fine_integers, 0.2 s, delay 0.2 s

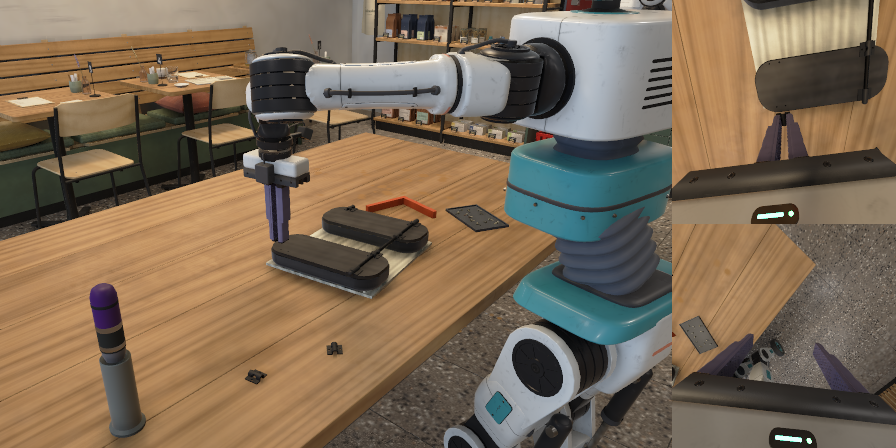R 262 -493 283, 0 0 -100, -70 -72 0, 112. L 443 404 90, -1 -1 -100, -91 -41 1, 10. Base. Camera -483 880 565, 76 -51 -40, -55 -83 0
26200,-49317,28330,-29078,11837,20,11177,44301,40420,9033,26299,-17041,-14,1035,0,0,0

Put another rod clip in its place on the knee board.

26173,-49338,28343,-29073,11834,16,11177,44378,40364,8333,26312,-17085,54,3,0,2,3
